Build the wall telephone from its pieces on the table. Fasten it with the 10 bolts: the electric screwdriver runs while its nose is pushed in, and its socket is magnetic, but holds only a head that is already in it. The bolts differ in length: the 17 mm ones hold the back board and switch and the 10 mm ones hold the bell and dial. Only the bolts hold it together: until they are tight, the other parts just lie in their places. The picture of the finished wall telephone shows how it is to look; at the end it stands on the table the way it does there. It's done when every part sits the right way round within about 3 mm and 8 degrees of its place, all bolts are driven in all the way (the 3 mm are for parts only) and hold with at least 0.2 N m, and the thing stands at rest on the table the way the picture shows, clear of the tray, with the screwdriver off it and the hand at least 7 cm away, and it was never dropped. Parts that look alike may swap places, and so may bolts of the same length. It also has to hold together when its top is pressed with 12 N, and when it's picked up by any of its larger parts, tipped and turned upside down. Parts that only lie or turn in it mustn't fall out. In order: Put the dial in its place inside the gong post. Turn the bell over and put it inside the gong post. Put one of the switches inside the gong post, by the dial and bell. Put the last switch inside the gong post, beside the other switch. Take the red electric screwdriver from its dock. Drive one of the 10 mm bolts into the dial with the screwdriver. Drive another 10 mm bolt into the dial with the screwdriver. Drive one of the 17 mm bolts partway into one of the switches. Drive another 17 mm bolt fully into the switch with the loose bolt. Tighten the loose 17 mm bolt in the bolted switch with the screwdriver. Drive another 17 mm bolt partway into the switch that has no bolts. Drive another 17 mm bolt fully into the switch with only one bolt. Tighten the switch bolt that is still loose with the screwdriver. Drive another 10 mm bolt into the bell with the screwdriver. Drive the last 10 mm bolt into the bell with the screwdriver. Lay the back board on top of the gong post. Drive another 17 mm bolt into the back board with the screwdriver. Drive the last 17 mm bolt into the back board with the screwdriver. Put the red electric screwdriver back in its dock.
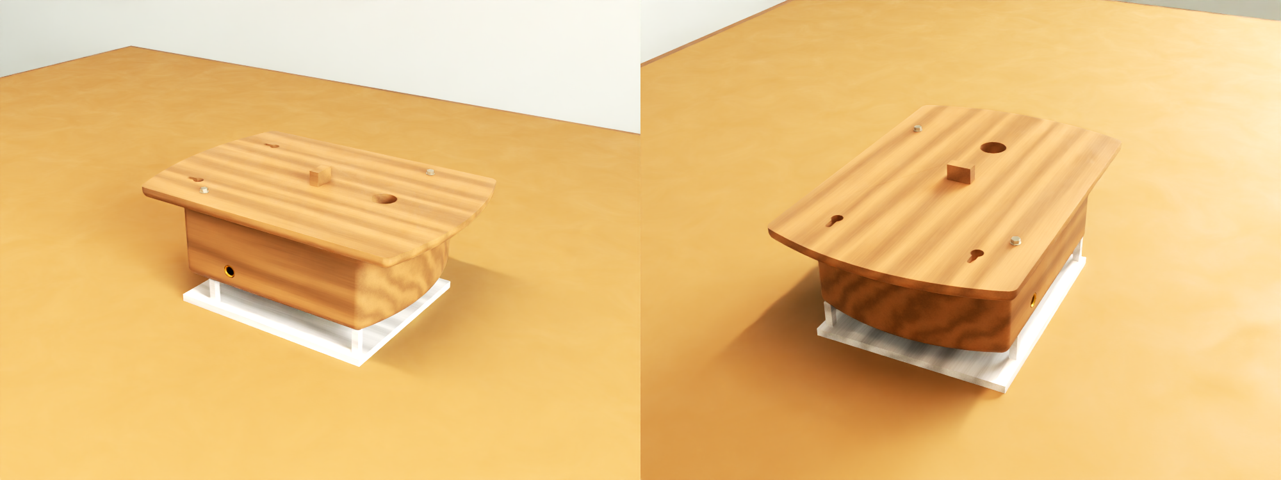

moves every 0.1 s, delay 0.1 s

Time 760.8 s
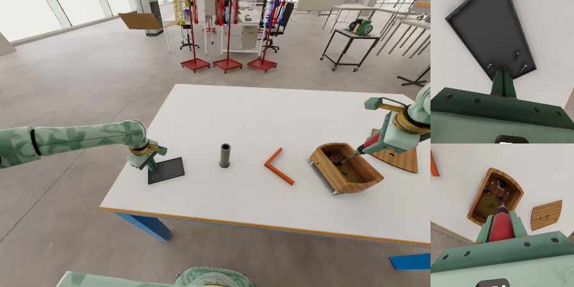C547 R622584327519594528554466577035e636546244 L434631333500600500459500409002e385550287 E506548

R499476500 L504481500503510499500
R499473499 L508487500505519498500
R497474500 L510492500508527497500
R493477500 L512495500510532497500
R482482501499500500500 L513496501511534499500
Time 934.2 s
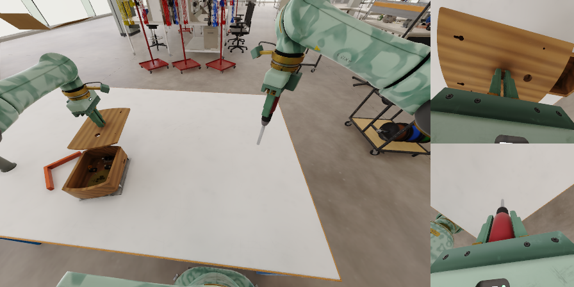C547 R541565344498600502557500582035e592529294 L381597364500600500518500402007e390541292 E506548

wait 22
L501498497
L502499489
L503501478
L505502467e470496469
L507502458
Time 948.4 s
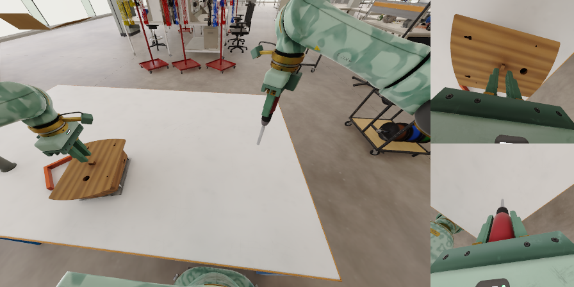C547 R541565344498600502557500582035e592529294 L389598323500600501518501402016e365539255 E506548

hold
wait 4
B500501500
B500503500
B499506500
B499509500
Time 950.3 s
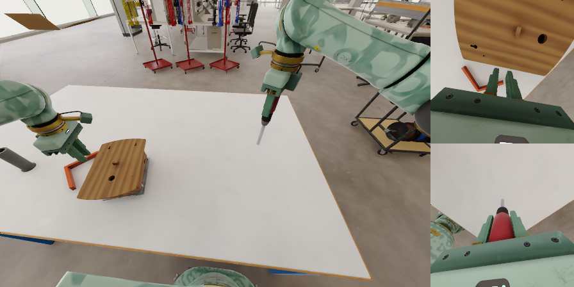C547 R541565344498600502557500582035e591529294 L389598322499600500518501402016e365539254 E505548

B495539501
B495541500
B495543500
B495545500
B495547500
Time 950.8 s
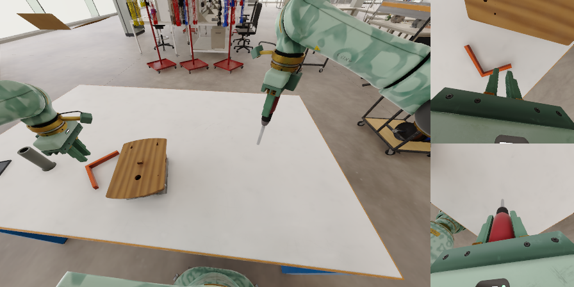C547 R541565344498600502557500582035e592529294 L389598322500600501518501402016e365539255 E505548

B494549500
B494550500
B494551500
B494553501
B493554501
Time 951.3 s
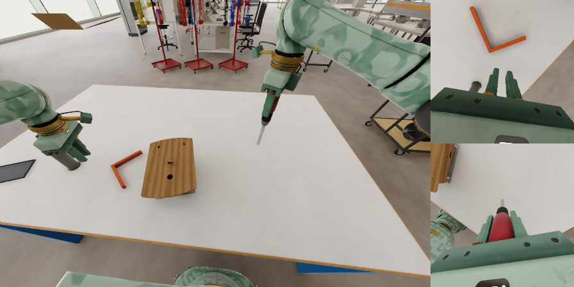C547 R541565344498600502557500582035e592529294 L389598322500600501518501402016e365539255 E506548

B493555500
B494556500
B494556500
B493556500
B493557500
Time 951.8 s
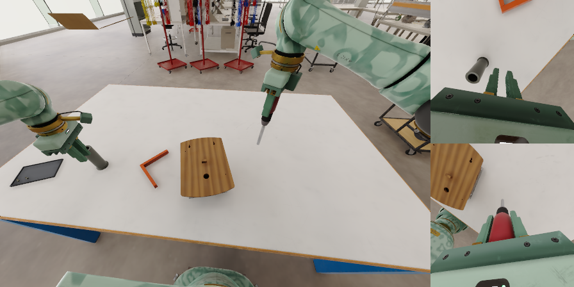C547 R541565344498600502557500582035e592529294 L389598322500600500518501402016e365539254 E506548

B493558501
B493558501
B493557500
B494556500
B494556500
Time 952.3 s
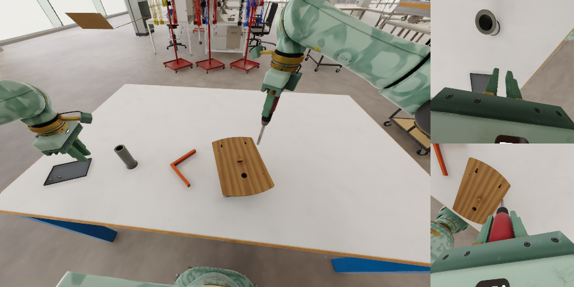C547 R541565344499600502557500582035e589529294 L389598322500600500518501402016e362539254 E506548

B493555500
B493555500
B494554501
B494552501
B494551500
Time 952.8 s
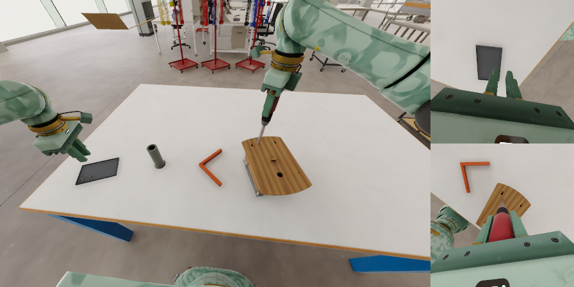C547 R541565344498600502557500582035e589529294 L389598323500600501518501402016e362539254 E506548

B494550500
B494548500
B495546500
B495545500
B495543500
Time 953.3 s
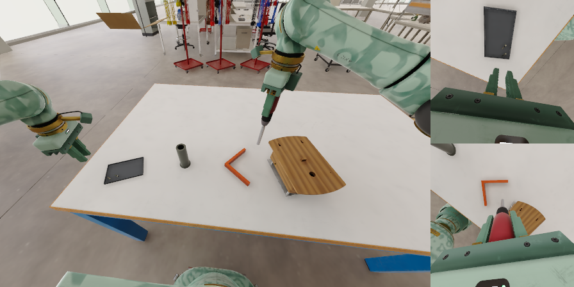C547 R541565344499600502557500582035e592529294 L389598323500600501518501402016e365539255 E506548

B495540500
B495538501
B496536501
B496533500
B496531500
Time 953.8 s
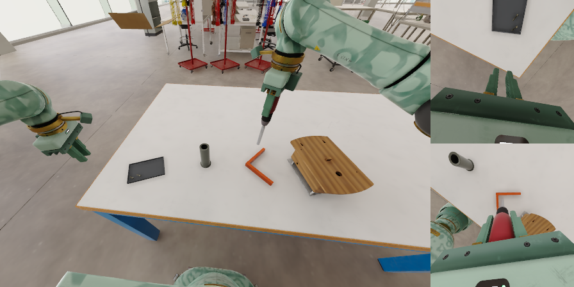C547 R541565344499600502557500582035e590529294 L389598323500600501518501402016e364539254 E506548

B497529500
B497526500
B497523500
B498520500
B498517500
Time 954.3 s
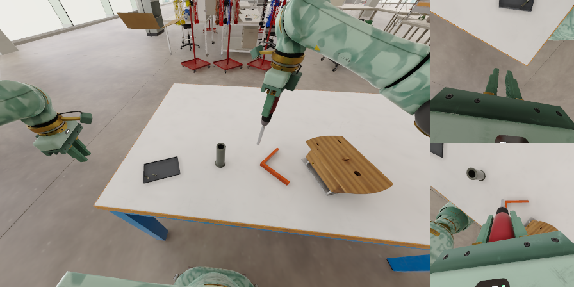C547 R541565344499600502557500582035e592529294 L389598322500600500518501402016e365539254 E506548

B498514500
B499511500
B499508500
B499505500
hold
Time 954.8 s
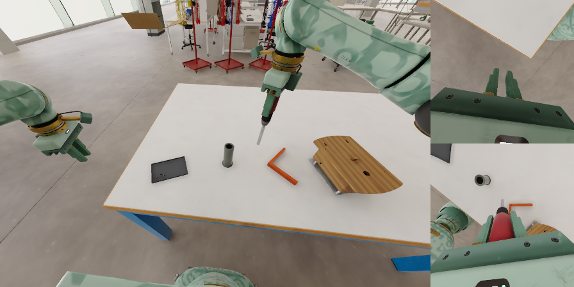C547 R541565344499600502557500582035e592529294 L389598322500600500518501402016e365539254 E506548

hold
hold
hold
hold
hold
hold
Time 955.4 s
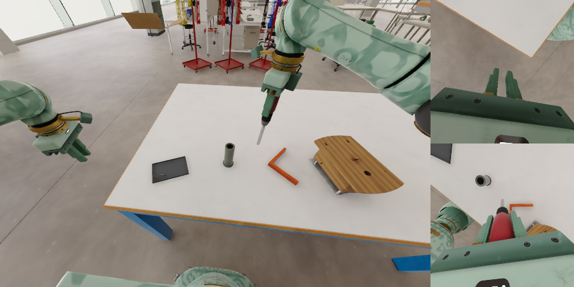C547 R541565344498600502557500582035e592529294 L389598322500600500518501402016e365539255 E506548

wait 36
L501500499500500500492
L509504500500502500500
L519509501500505500500
L529514502500508500500
L536519502500511500500
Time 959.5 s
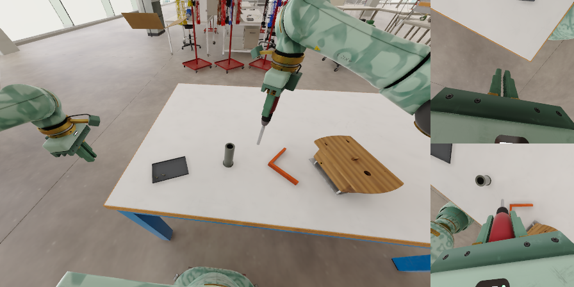C547 R541565344498600502557500582035e592529294 L397602323499600500511500401006e366540258 E506548

L540521502500512500500
L542522502500512500500
L543522502500512500500
L543522502501512499500
L542521502501511499500
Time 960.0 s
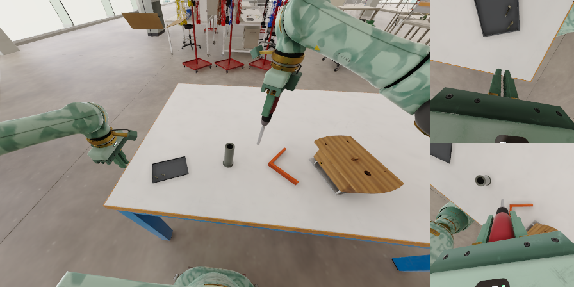C547 R541565344499600502557500582035e592529294 L418613325499600500490500401006e371544269 E506548

L541520502500511500500
L538519502500511500500
L533517503500510499500
L526514502500508499500e516507516
L519510501501505500500
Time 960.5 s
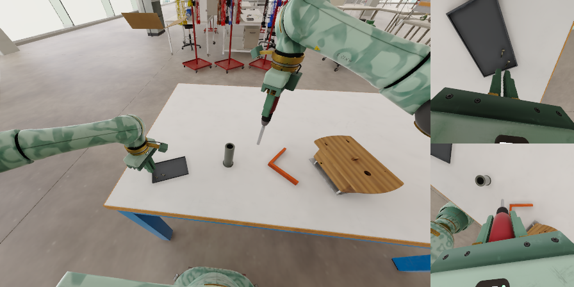C547 R541565344498600502557500582035e592529294 L438624327500600500470500405006e382551283 E506548

L512505500501503500500
L506503499
hold
hold
L500499500
hold
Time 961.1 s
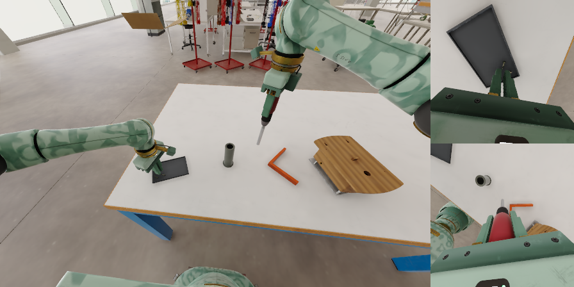C547 R541565344498600502557500582035e592529294 L443627327500600500467500406006e386553287 E506548

hold
hold
L500499499
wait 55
L500500499500501500500
L501501499
L501503499500501500500
L501504499500502500500
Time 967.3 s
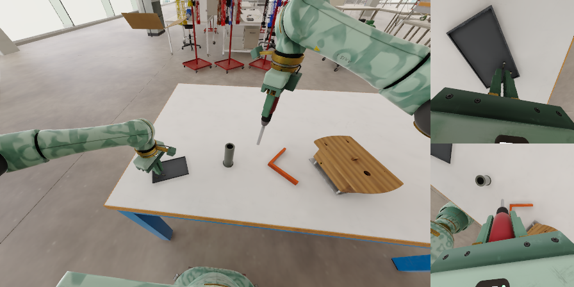C547 R541565344498600502557500582035e592529294 L443628327500600500465500406006e386554287 E506548

L501504499
L502503499501502500500
L502503499
L501504499500501500500
L501504499500501500500
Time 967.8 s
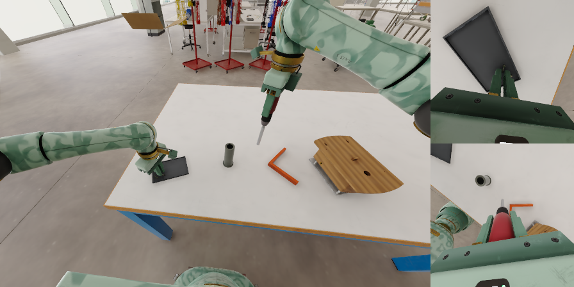C547 R541565344498600502557500582035e592529294 L444630327500600501463501407006e387555287 E506548

L501504499
L500504499
L500504499
hold
L500501500
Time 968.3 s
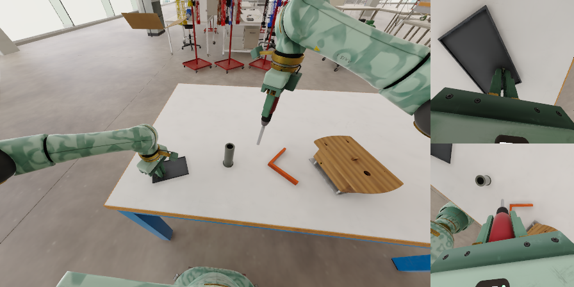C547 R541565344498600502557500582035e592529294 L444632327500600501462501408006e387556287 E506548

L500500500500500500497
hold
hold
hold
hold
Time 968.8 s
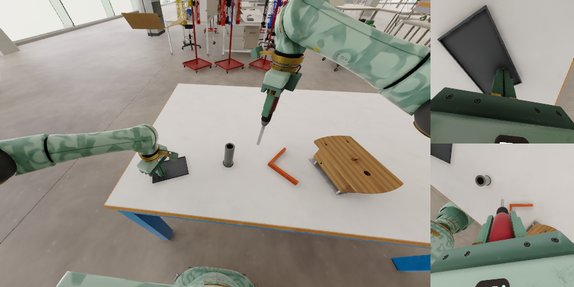C547 R541565344498600502557500582035e592529294 L444633327500600501462500408001e387556287 E506548

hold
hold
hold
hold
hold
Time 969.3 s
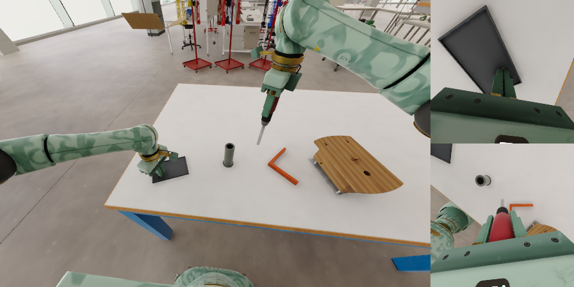C547 R541565344498600502557500582035e592529294 L444633327500600501462500408001e387556288 E506548

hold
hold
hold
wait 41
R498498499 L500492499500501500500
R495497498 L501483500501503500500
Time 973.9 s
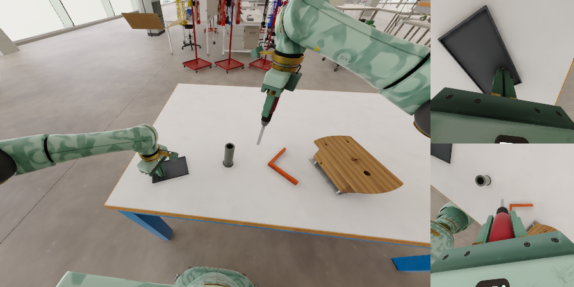C547 R540565344498600502557500582035e591529294 L444631327500600500461500408002e387556287 E506548

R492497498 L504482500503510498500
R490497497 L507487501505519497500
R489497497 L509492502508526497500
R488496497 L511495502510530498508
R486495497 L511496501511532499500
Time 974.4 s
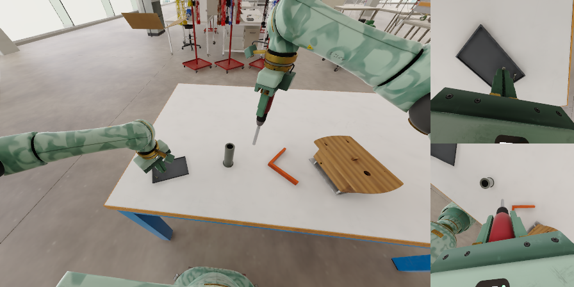C547 R535564343499600501557500582035e588528295 L448625328506599511430512430002e385555285 E506548

R484495496 L511496501511533499500
R482495496 L512496502512533500500
R482495497 L512495502513532501500
R483495497 L511495502514531503500
R483495496 L511495502514531504500
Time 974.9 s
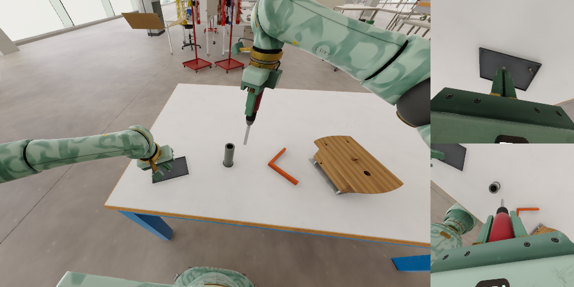C547 R526562341498600501558500582035e583525297 L454623329515595526404520482002e383556283 E506548

R483495496 L512495502515531505500
R483495496 L512495501515530505500e497499498
R482495496 L511495501516530506500
R482495496 L511494502517529508500
R482495496 L511494502517528509500
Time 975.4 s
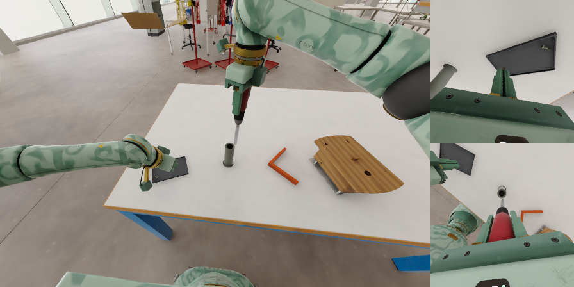C547 R517560339499600501557500582035e576523298 L460620331525588541410505543002e382556281 E506548

R482495496 L512495502518528510500
R482495497 L511495502518527511500
R482495497 L511494501519526511500
R483495496 L511494501519526512500
R483495496 L511494501520525513500
